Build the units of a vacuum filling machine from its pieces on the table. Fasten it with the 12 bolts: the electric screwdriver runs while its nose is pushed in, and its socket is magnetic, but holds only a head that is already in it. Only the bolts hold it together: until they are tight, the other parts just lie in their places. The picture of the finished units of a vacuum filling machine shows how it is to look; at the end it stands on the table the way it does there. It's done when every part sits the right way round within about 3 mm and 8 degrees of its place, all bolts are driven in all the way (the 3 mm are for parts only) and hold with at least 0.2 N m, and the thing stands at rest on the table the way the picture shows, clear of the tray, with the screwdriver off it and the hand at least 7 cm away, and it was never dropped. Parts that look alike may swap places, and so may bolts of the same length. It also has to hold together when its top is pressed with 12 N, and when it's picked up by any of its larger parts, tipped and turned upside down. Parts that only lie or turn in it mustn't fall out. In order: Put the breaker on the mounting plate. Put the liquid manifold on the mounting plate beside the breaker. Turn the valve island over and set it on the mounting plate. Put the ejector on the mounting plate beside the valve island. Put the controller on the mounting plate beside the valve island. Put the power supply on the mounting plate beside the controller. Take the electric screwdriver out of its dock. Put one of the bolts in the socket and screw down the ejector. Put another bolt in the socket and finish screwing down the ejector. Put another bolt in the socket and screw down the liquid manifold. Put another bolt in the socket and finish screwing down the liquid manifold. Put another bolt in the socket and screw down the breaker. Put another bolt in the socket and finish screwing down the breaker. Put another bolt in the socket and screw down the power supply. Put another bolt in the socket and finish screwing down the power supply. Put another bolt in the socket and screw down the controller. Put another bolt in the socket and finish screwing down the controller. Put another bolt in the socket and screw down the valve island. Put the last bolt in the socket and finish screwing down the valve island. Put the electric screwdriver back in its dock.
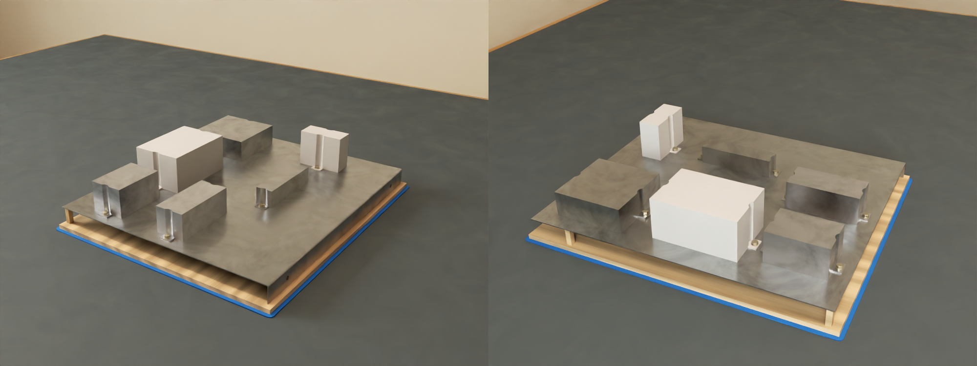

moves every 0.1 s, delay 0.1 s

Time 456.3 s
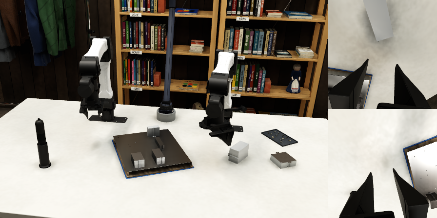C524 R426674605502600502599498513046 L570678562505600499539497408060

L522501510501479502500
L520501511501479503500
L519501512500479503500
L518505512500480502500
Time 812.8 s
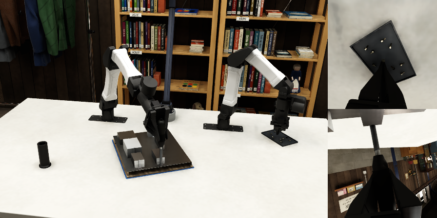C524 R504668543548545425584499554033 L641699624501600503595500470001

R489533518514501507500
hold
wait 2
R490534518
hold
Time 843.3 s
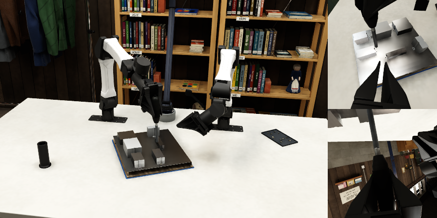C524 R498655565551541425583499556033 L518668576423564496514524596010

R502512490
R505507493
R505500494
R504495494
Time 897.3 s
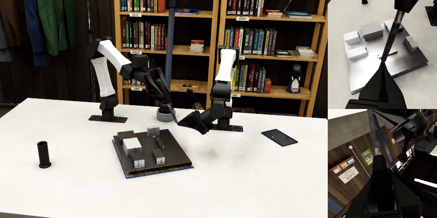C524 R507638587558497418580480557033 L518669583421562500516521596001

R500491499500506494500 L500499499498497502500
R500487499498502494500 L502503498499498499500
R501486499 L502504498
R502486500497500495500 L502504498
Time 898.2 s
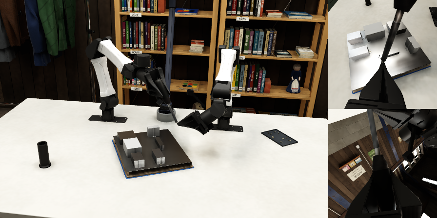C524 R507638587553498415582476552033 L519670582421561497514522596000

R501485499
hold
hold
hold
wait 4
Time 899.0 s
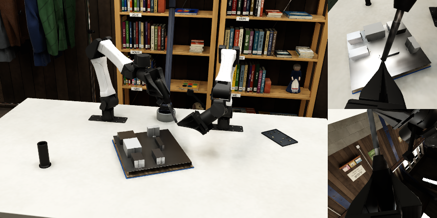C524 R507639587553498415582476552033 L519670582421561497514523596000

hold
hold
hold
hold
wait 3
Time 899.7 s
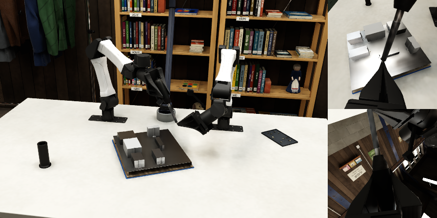C524 R507639587553498415582476552033 L519670582421561497514523596000

hold
hold
hold
hold
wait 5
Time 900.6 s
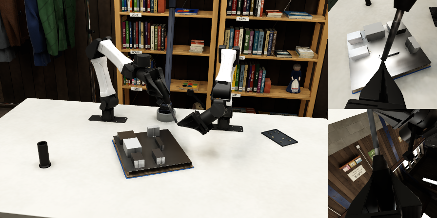C524 R507638587553498415582476552033 L519670582421561497514523596000

hold
hold
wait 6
L501501499500499499514
L501500499500500500510
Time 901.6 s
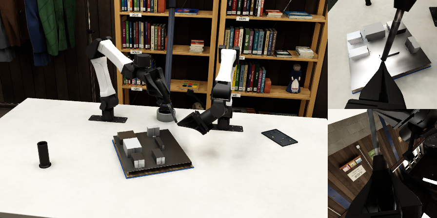C524 R507638587553498415582476552033 L519670582421561497514522596000

L500499500
hold
R501484500
R500482500 L501501499500500500500
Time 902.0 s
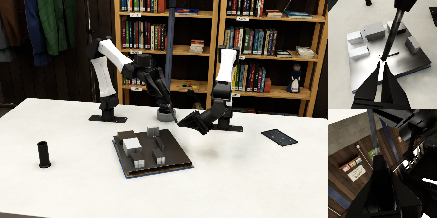C524 R507638587553498415582476552033 L519670582421561497514523596010

R501484497497499499500 L503502499
R504490490499497505500 L506503499
R505498482501495511500 L511500498
R505505478503495514500 L514497499
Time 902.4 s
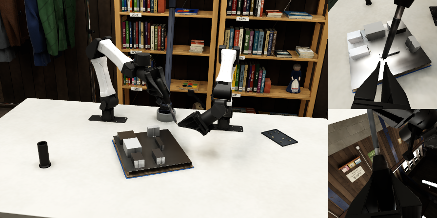C524 R507639585555504416583481553033 L520670582421561497514523596010

R505510476505494514500 L515494500
R504511476506493514500 L512494501
R501512476507493514500 L508496500
R498514477508493513500
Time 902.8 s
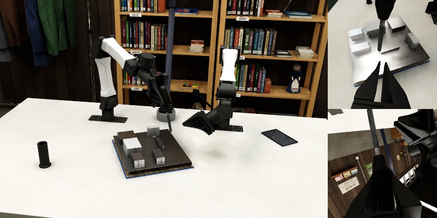C524 R508647577558526423581494559033 L525669582421561497514522597010

R498515480506493510500 L501498500
R500516485503495505500
R503514490
R504511495
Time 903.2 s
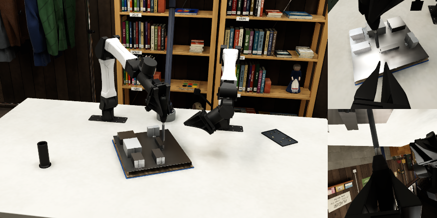C524 R506657572558543431577499564033 L526668582421561497514522596010

R505505497
R505498497496499497500
R505494496
hold
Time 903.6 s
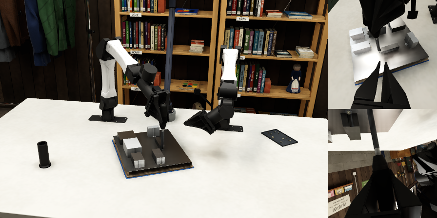C524 R506663573558544432576499565033 L526668581421561497514522597010

hold
hold
hold
hold
hold
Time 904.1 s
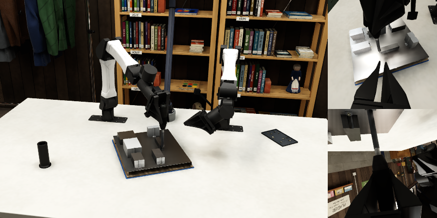C524 R506663573558544432576499565033 L526668581421561497514522596010

hold
hold
hold
hold
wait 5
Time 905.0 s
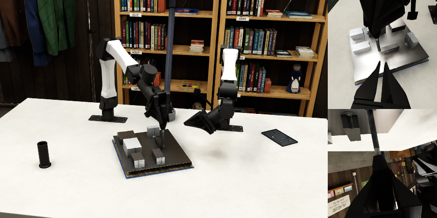C524 R506663573558544432576499565033 L526668581421561497514522596010

hold
hold
hold
hold
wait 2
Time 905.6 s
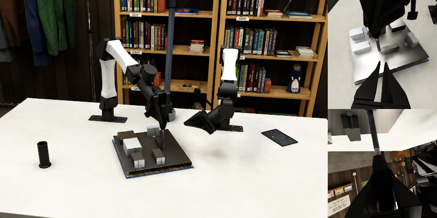C524 R506663573558544432576499565033 L526668581421561497514522596010

hold
hold
hold
hold
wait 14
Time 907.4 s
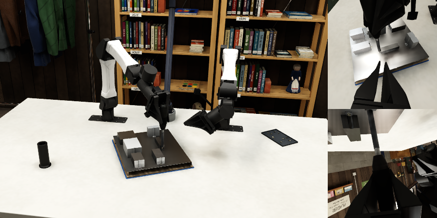C524 R506663573558544432576499565033 L526668581421561497514522596010

hold
hold
hold
hold
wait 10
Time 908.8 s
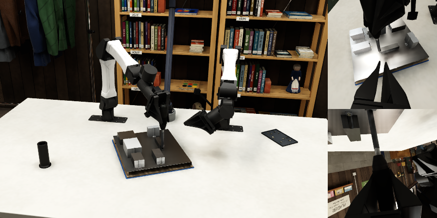C524 R506663573558544432576499565033 L526668581421561497514522596010

hold
hold
hold
hold
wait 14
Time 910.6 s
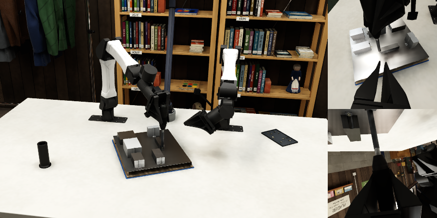C524 R506663573558544432576499565033 L526668581421561497514522596010

hold
hold
hold
hold
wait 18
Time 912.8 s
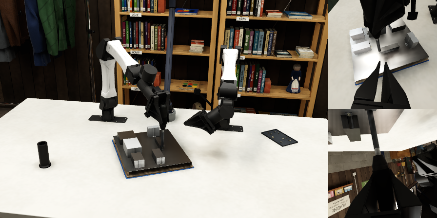C524 R506663573558544432576499565033 L526668581421561497514522596010

hold
hold
hold
hold
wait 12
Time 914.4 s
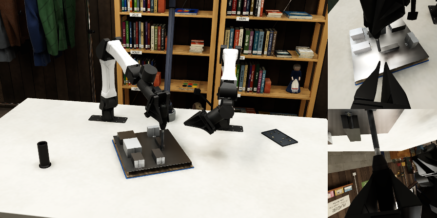C524 R506663573558545432576499565033 L526668581421561497514522596010

hold
hold
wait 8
L502500500
R503489499 L507503497498500499500
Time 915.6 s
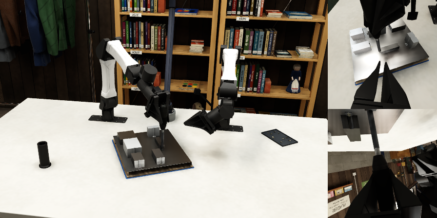C524 R506663573558545432576499565033 L526668581421561497514523596010

R502491502494499496500 L514507493494500496500
R502492502 L526511488490500492500
R502494501495500497500 L536515484487500489500
R503495499 L544517484486500487500
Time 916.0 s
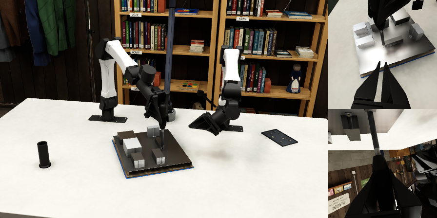C524 R506663574559541431576500565033 L535672577426567490516532593010

R503496498 L548518485486501486500
R503496498 L552519488487502484500
R503496498 L554521491488503483500
R503496497 L555520496489503483500
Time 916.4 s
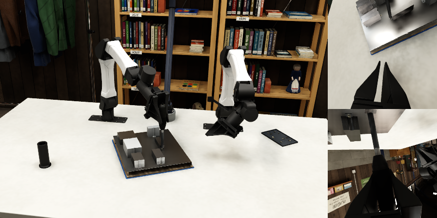C524 R506664574559541430576500565033 L553679573441578479525543587010

R503496497 L556519500491504483500
R503496497 L557517505493505483500
R502497497499500498500 L558516509495506483500
R501498498500500499500 L558515513496507484500
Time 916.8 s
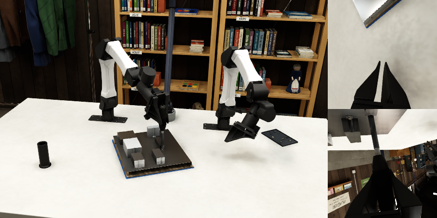C524 R506665574559541430576500565033 L575686574458587473540544580010

R500500498502500500500 L558515517498507484500
R500502499504500501500 L556513520500507484500
R499504500504500501500 L555511524501508485500
R499504501503500501500 L553510527502508486500
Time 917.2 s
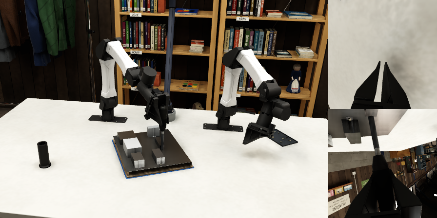C524 R506666573558544432576499564033 L596691581474593475556535575010

R499504502 L551509530504509487500
L550506533505509487500
L548504535506509488500
L546502539507509490500
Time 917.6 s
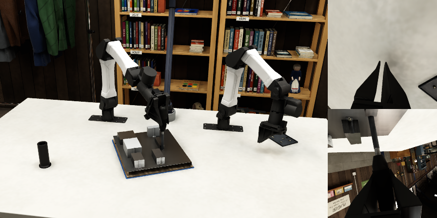C524 R506666573558544432576499564033 L614693594488598483569521570010

L544501542508510491500
L541499544509510492500
L538499545509510493500
L533501545509510495500
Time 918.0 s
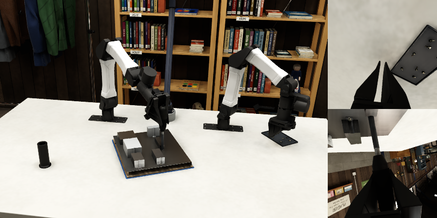C524 R506666573558544432576499564033 L630693610497600495578505562010

L527505540508509496500
L516510525506506498500
L507513512
L502511503
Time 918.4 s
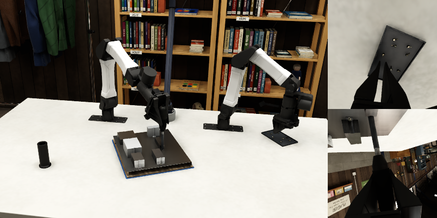C524 R506666573558544432576499564033 L637696620500600503583498555010

L501507500500500500500
hold
hold
hold
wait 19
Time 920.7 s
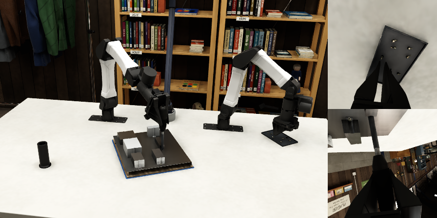C524 R506666573558544432576499564033 L637698620500600503583498555010

hold
hold
hold
hold
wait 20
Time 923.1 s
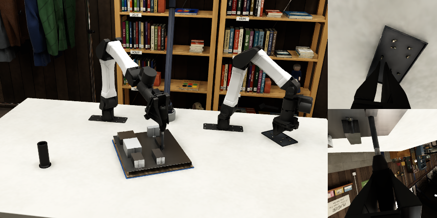C524 R506666573558544432576499564033 L637698620500600503583498555010

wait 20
L500502500500499500500
L499503500500497500500
L498505499500496501500
L498507500500496501500
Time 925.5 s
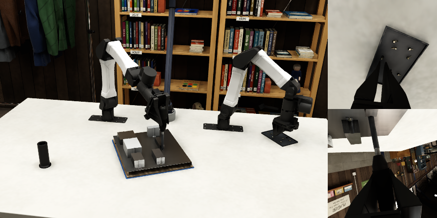C524 R506666573558544432576499564033 L637699620500600503582498558010

L499508500
L500507500500498500500
L500505500
L500505499499499500500
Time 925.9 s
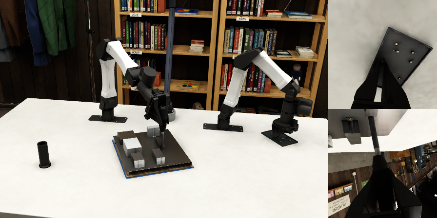C524 R506666573558544432576499564033 L637701620499600503580499560010

hold
L501502499
hold
hold
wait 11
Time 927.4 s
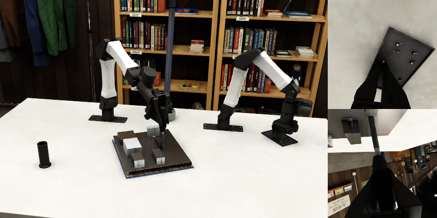C524 R506666573558544432576499564033 L637702620499600503580499560010

hold
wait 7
R499505503503500502500
R499508504 L500500500500499500500
R496514506505500504500 L500499500
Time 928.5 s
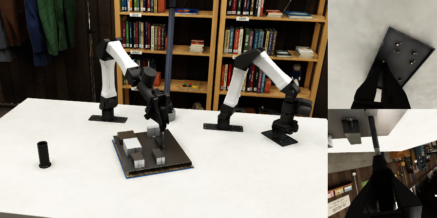C524 R506666573558544432576499565033 L637702620499600503580499560010

R492522510508500506500
R490528513510501508500 L500500500500499500490
R489532516512501509500 L500500500
R487533516
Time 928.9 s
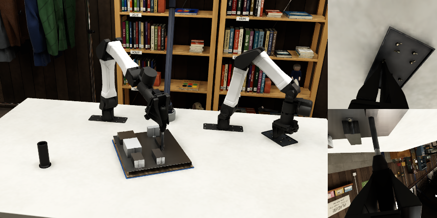C524 R506667573557545432577499564033 L637702620499600503580499560001

R487533516512500509500
L500499500
L500497500
L500495500
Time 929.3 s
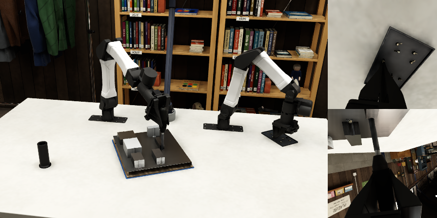C524 R506668573557545432577499564033 L637701620499600503580499560001

R487531516 L499492500
L499492500
L500493500
R488531517
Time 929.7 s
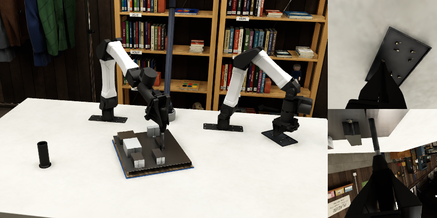C524 R506668573557545432577499564033 L636699620499600503580499561001

L500498500
hold
R488532517
L500499500500500500500
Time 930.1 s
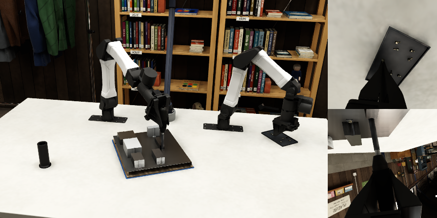C524 R506668573557545432577499564033 L636698620499600503580499561001

hold
hold
hold
hold
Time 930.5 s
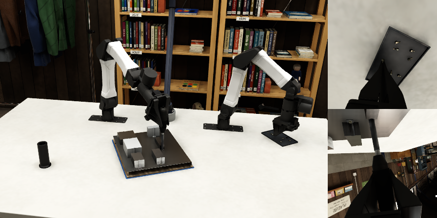C524 R506668573557545432577499564033 L636698620499600503580499560001

hold
R487532516
hold
R488531517
